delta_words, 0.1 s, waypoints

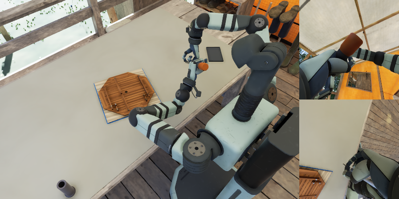R 160 797 873, -69 68 -25, 72 65 -23, 0, tips 15 33 90, 16 44 92, 6 37 59, -8 35 52. L 249 699 772, 88 -25 41, 42 80 -43, 0, tips 30 -53 86, 17 -31 58, 4 -30 57, -8 -29 51. Base. Camera 994, -3 79 62, 100 4 0

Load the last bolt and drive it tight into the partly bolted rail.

R right 2 up 2 near 2 ccw 1 tipright 1t500501499i500499500m500500499r500500500 L left 1 tipaway 0 open 1t499498499i502492490m501491491r499490494 B500500500
